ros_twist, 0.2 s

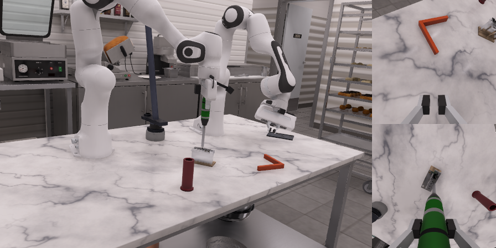R 395 -25 1019, 0 0 -100, 84 -54 0, 35. L 433 402 869, 26 -58 -77, -69 -67 27, 12. Camera 1328 -910 1257, -74 62 -25, 63 77 6

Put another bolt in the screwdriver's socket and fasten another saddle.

right_twist: {linear: {x: -0.005, y: 0.002, z: -0.007}, angular: {x: 0.00, y: 0.00, z: 0.00}}
right_gripper: {position: 0.000}
left_twist: {linear: {x: -0.037, y: 0.184, z: -0.032}, angular: {x: 0.25, y: 0.36, z: 0.62}}
left_gripper: {position: 0.012}
